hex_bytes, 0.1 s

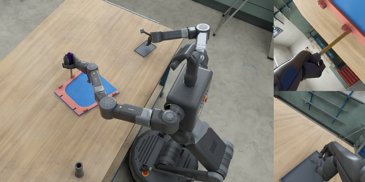R 273 1600 1608, -22 97 9, 27 -3 96, 0, tips 17 36 106, 18 58 108, 7 43 74, -10 41 66, -21 39 59. L -292 1475 1246, -99 10 -13, 11 -14 -98, 0, tips 36 -63 103, 19 -35 71, 5 -34 71, -9 -29 65, -21 -29 64. Base. Camera 1631, 10 80 59, 99 -12 0

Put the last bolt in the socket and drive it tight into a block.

800800800800800800FFF8008008008008008008008008008008008008008008008098007FD7FC80A801FFF80080080080080080080080080080080080080E8027FE800800800
